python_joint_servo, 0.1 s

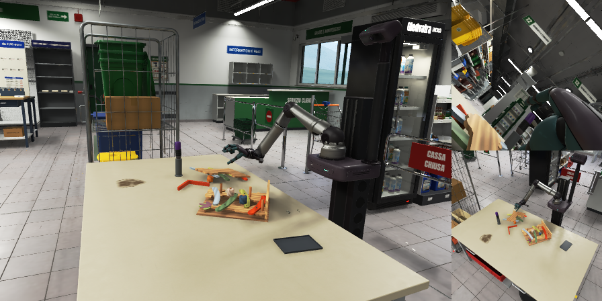R joints 83 71 20 83 -87 -80 13, 469 -429 121, 90 -3 -43, 43 21 88, 78, tips 16 4 126, 23 98 127, 6 95 126, -10 40 63, -21 39 57. Torso joints 644. Base. Camera 1198 1263 573, -38 -90 -22, -92 38 3
arm.servo_j([1.448, 1.246, 0.344, 1.443, -1.522, -1.392, 0.220])
arm.gripper.move(0.078)
arm.move_thumb(0.016, 0.004, 0.126)
arm.move_index(0.023, 0.098, 0.127)
arm.move_middle(0.006, 0.095, 0.126)
arm.move_ring(-0.010, 0.040, 0.063)
arm.move_little(-0.021, 0.039, 0.057)
torso.move(0.644)
base.move(0.000, 0.000, 0.000)

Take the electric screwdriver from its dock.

arm.servo_j([1.439, 1.252, 0.388, 1.456, -1.391, -1.306, 0.321])
arm.gripper.move(0.074)
arm.move_thumb(0.015, 0.005, 0.126)
arm.move_index(0.023, 0.097, 0.127)
arm.move_middle(0.006, 0.094, 0.126)
arm.move_ring(-0.010, 0.040, 0.060)
arm.move_little(-0.020, 0.039, 0.055)
